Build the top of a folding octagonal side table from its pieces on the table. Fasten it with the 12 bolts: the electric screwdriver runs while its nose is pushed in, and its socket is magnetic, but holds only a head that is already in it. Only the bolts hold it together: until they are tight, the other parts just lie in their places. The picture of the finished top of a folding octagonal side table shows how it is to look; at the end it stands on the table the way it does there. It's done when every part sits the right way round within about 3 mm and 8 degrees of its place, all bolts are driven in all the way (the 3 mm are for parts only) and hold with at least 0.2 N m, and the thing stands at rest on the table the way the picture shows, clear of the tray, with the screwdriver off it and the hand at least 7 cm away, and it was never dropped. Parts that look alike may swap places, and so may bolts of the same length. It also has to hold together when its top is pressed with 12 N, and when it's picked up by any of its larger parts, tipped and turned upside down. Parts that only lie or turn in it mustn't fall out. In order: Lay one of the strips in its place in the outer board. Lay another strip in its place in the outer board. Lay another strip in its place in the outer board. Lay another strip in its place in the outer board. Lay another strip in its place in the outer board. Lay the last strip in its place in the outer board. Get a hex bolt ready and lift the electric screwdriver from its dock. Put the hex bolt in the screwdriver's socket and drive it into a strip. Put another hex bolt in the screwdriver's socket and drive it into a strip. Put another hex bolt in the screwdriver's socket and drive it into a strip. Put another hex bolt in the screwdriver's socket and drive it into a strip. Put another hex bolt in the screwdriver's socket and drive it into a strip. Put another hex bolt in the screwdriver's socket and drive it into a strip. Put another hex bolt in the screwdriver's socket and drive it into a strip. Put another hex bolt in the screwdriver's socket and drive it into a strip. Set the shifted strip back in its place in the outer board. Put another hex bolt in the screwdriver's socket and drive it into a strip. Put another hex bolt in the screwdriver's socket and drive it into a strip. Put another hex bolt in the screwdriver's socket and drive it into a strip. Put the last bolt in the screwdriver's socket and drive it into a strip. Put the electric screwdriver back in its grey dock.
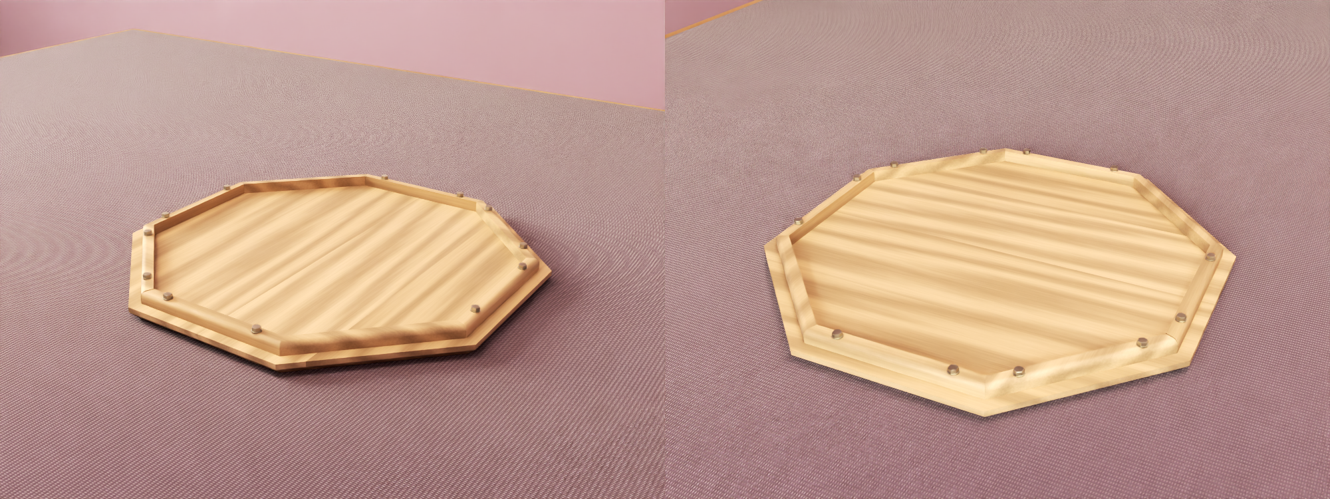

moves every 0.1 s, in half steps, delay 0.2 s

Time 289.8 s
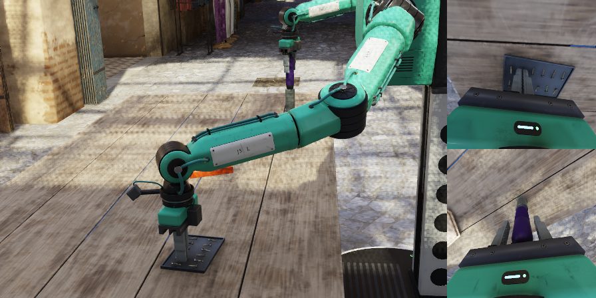C518 R565605823500600500548500588054e655535840 L477646514500600500528500596002e565574540

R500498500500500500460
R500498500500500500460
R502500499500500500460
R502500499498500501490
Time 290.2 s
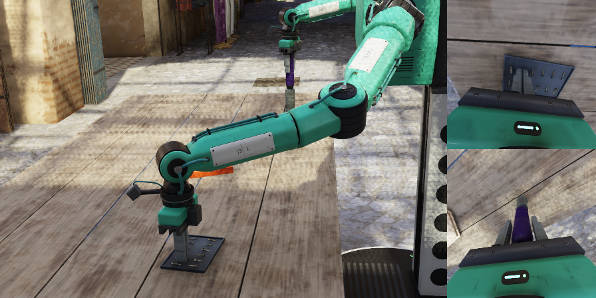C518 R565605823500600501548500588033e655535840 L477646514500600500528500596002e565574540

R502500499498500501490
R501500497500500500490
hold
hold
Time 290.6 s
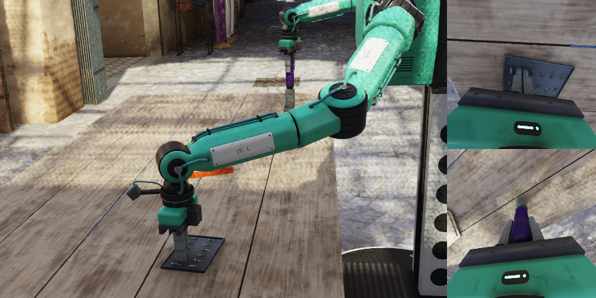C518 R565605823500600501548499588033e655535840 L477646514500600500528500596002e565574540

R502500499
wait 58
L502496499
L502488499
L503468501
L503444505e508474486
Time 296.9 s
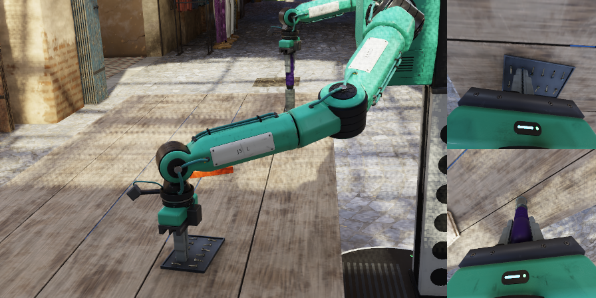C518 R565605823500600501548499588033e655535840 L477645514500600500528500596002e565574539

Re498508501 L504422510
L503404512
L505394516e510460482
Re498500501 L507390515
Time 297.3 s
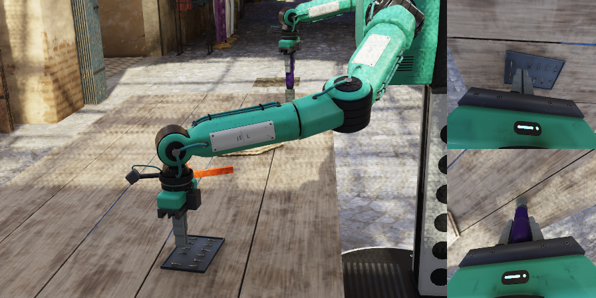C518 R565605823500600501548499588033e655535840 L477635515500600500528500596002e567570536

L506394513
L505400511
L504400521503504498500e492468498
L506402536505506497500
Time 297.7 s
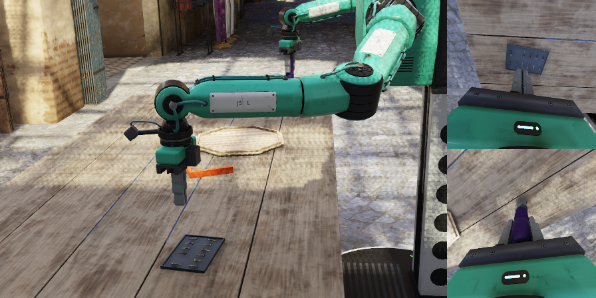C518 R565605823500600501548499588033e655536840 L478609519500600500528500596002e570561532

L509410553508510497500
L513424570513516494500
L517438581517520494500
L517448591520524495500e487492506
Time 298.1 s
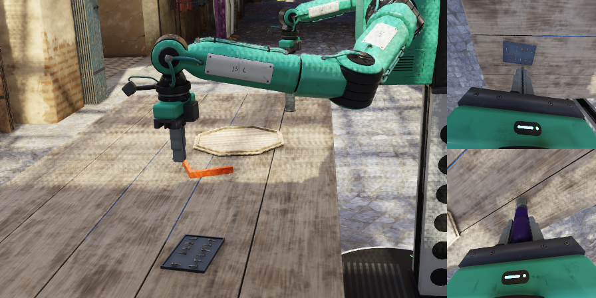C518 R565605823500600501548499588033e655535840 L479591526501600503532497595002e569556532

R502494499 L517460595522526493500e491480501
R502484499 L518472597525526494500e492474498
R502464499 L519482599527528495500e494484501
R500440500498500501500 L517490600529528498500e492492505
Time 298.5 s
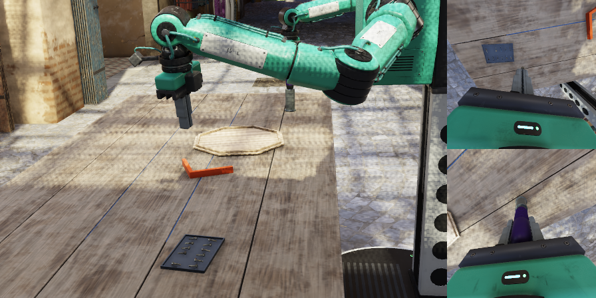C518 R565605823500600501548499588033e655536840 L482579548508598518549481585002e567552532

R498420501e500504500 L519498603529528498500e492498505
R498404501 L520504608531528500500
R498396497 L520502608532528502500
R496398486 L519500603532526502500
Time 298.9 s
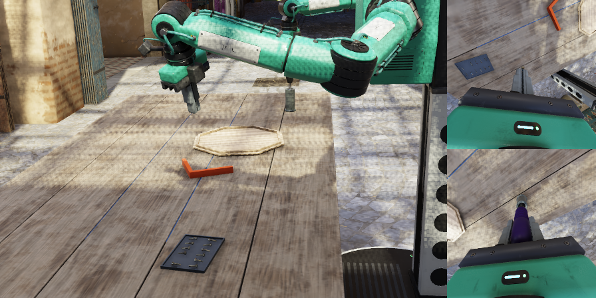C518 R564594823500600500548500588033e656535840 L485577566514594532563466570002e566551532

R486420462500504500500 L520500601530526503500
R470454429500508500500 L521502602531526504500
R457482409502510499500 L523502601532524506500
R455494405500510500500 L520500601532522506500e484526517
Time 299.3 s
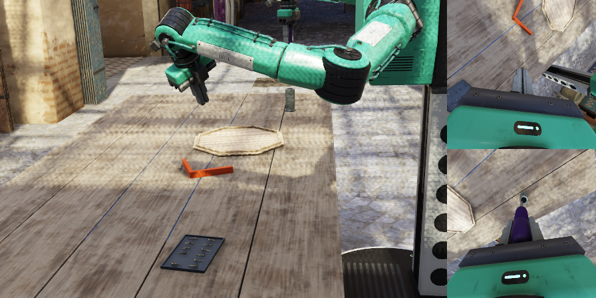C518 R562573818500600500550500587033e648536841 L490577592522584550577454543002e562557535

R456498407498510501500 L520500601533522508500
R457500411498510501500 L521500602534522509500
R458500410501510502500 L521502605534520509500
R456500407501510502500e395498490 L519506606534518509500
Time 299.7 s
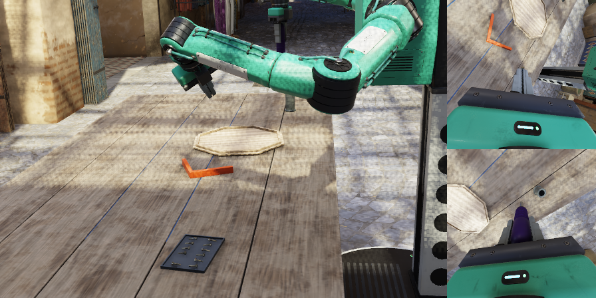C518 R553572800500600500556500583033e634536843 L493578611527573562584451521002e560561538

R455502405500510500500 L517506607535518511500
R457504409500508500500 L513502605533516512500
R458506410498508501500e398500472 L513500605535516514500
R456502410498510501500 L515500604535514514500e474566556
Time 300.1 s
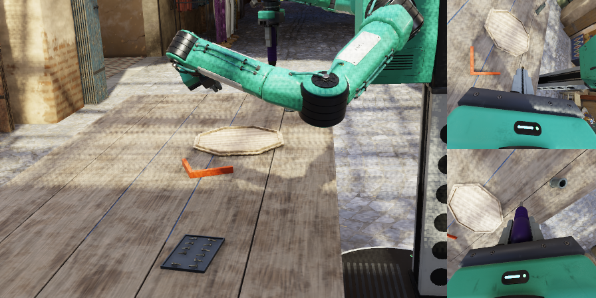C518 R542573778500600501563499578033e605537839 L497579637533556576590456493002e554573548

R455500408498510501500e395498457 L519508603535512514500
R454500406500510500500 L521512605535510514500
R452498407501510502500 L519516603532508513500
R452500407501510502500 L517530600530508514500
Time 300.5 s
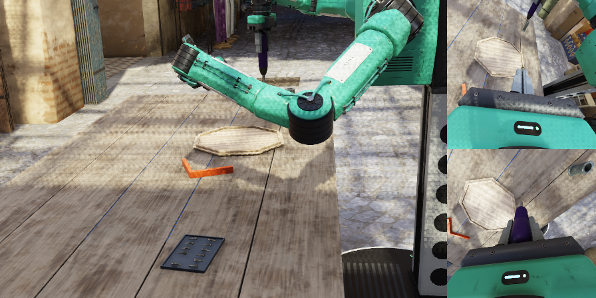C518 R533575760500600500567500574033e588537833 L500580658536542583592468476002e550583556

R451498406498508501500 L518540597527506514500
R453500405498508501500e415496428 L520550593526506512500
R455504405498510501500 L519560584522504510500
R455506405500510500500 L519568573520502509500
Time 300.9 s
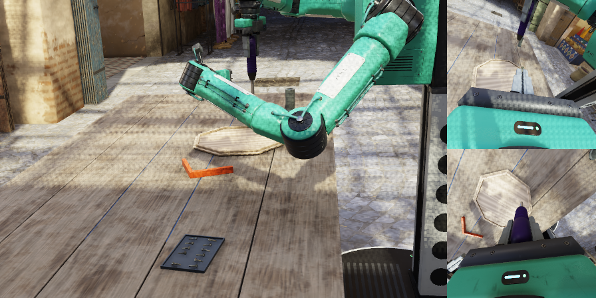C518 R521576737500600500573500568033e563536815 L503588682539524589592487464002e549600575

R457506409501510502500 L516576563514500508500
R462506416499508503500 L510586555510500505500
R469506427498506501500 L508588542508500505500
R474508443498506501500 L507588531
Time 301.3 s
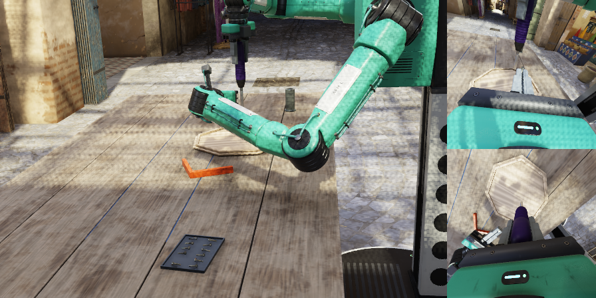C518 R511578717500600501578500562033e548537798 L507604698539514591592497461002e553612587

R482508459 L505580520e515514535
R492506479500502500500 L506564513
R499504491 L503546508
L501532506
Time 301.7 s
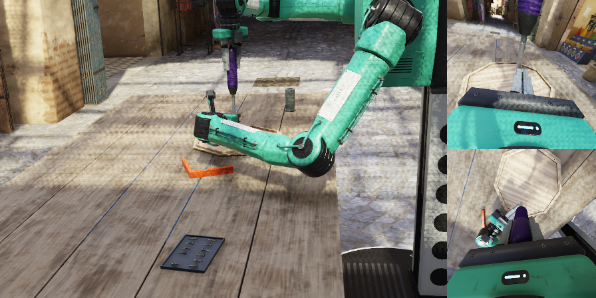C518 R506580706500600501580499560033e543537789 L507622704539512591592500461002e557616594

L499514503
hold
L502498499
hold
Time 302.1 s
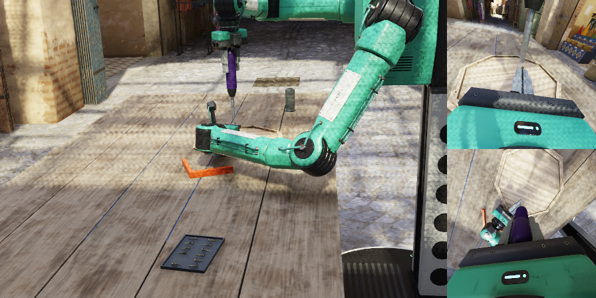C518 R506581705500600500580500559033e543537789 L507628705539512591592500461002e558617596

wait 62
R503498501
R504502500
R509506499
R509506499
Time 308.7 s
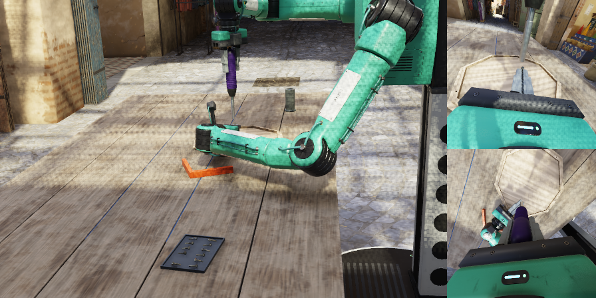C518 R506581705500600500580500559033e543538789 L507628705539512591592500461002e558617596

R506506499
R504504500
R504504500
R503506501
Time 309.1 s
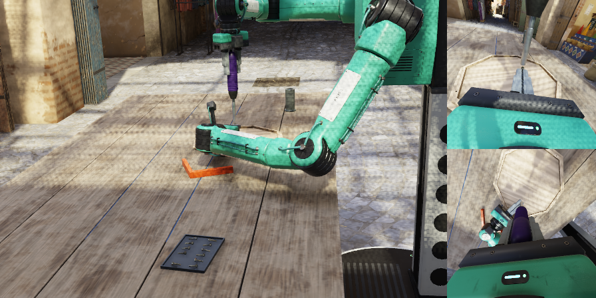C518 R507583705500600500580500559033e543539789 L507628705539512591592500461002e558617596

R503506501
R503508501
R503510501
hold
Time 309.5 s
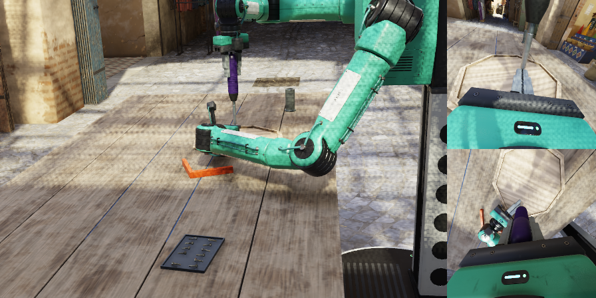C518 R507585705500600500580500559033e543539790 L507628705539513591592500461002e558617596

hold
R501498502
R503494501
hold
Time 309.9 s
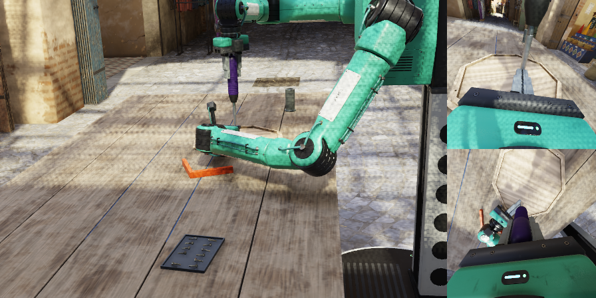C518 R507586705500600500580500559033e543540790 L507629705539513591592499461002e558617596

R503498501
hold
hold
hold
hold
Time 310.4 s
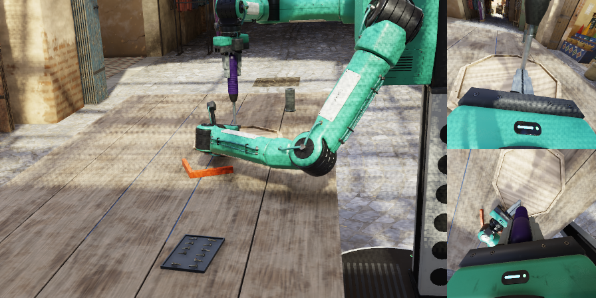C518 R507585705500600499580500559033e543540790 L507628705539513591592500461002e558617596

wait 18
L502496499503502501514
hold
L503498501500500500500
hold
L503500498498500501500
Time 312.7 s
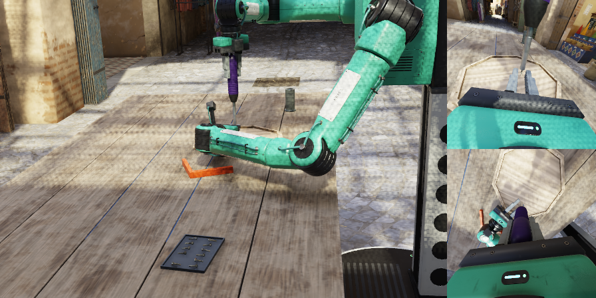C518 R507586705500600500580500559033e543540790 L507628705540512591592500460016e558617596

L500498493493500504500
L497496488485500507500
L493492478475500509500
R504496502 L491490463464498513500
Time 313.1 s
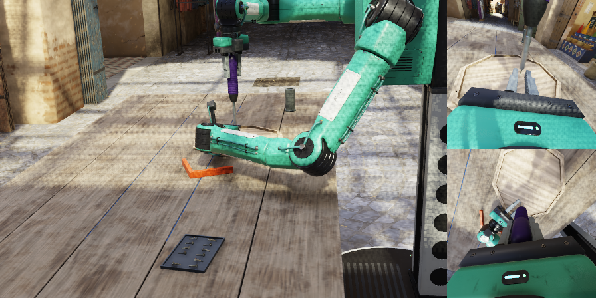C518 R507586705500600500580500559033e543540790 L507628704539516591592500460016e556616594

R507496512499500503500 L486488443452496513500
R513496525500500504500 L485488422447494509500
R523498540501500506500 L487490407451492505500
R531500558500500507500 L491494398457488499500
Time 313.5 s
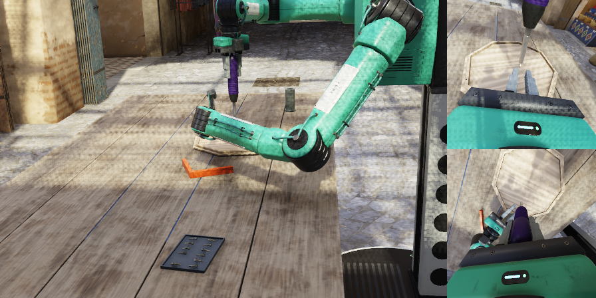C518 R507586707499600500580501559033e545540793 L504626694535545582593496463016e550604581

R538504576499500510500 L492496397462486495500
R540506588500500512500 L495498397467484492500
R544506590500500512500 L496500399470482490500e511456439
R543504589502500511500 L493502398475480490494
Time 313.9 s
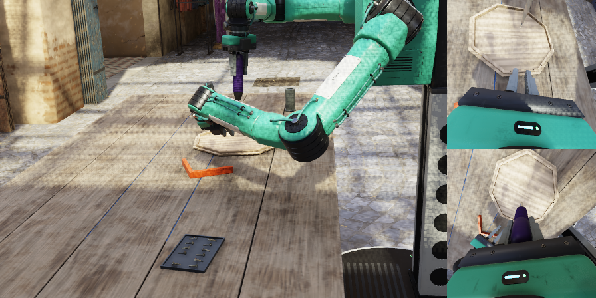C518 R514587720492600500580507559033e556541808 L502625672529569567596485475016e550593566

R543508591502500511500 L493502398476480491500
R542512590500500512500 L496502399478480490500
R542512582500502512500 L496502399478478490500
R538512568501502509500e583500550 L493504398479476492500
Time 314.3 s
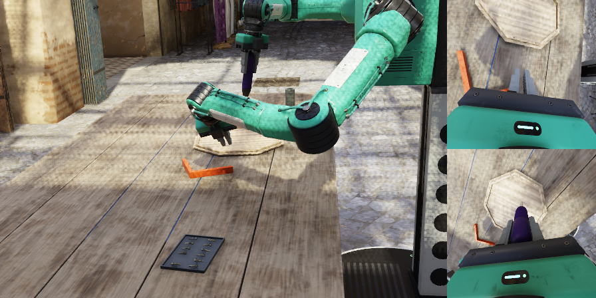C518 R521589738484599500579513560033e570542821 L500626653525578558597475491009e554587556

R529516555501500506500 L491506398479476492500
R520516537500500504500 L489508399480478491500
R512514519 L487506400481476493500
R507510507 L488504401480476494500
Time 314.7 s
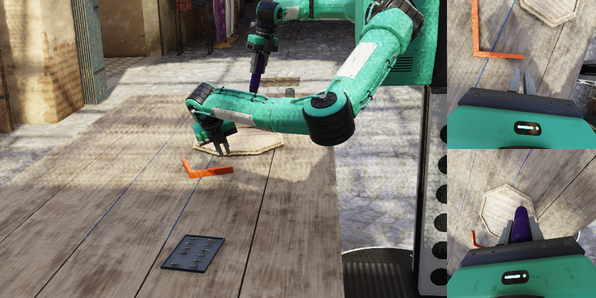C518 R529593753477597500579518559033e589543833 L499627631521585549594469513009e560579545

L492504399480476494500
L493502401481474495500e523464472
R502496499 L493500401482474497500
L493498401482474497500
